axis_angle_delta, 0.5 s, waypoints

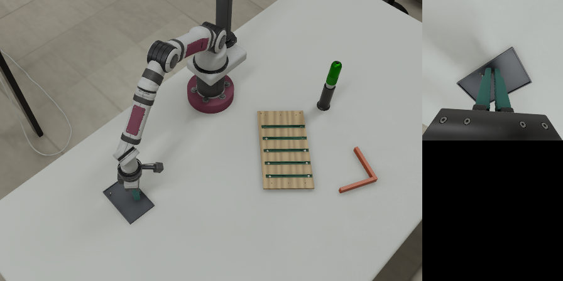R 131 -458 18, 0 -1 -100, 74 -67 0, 6. Camera 769 -769 1345, -39 39 -83, 71 71 0

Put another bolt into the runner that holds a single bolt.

position: 0.1 -0.9 0.0; rotation: -0.47 0.20 0.86 0.1; gripper: 2.1
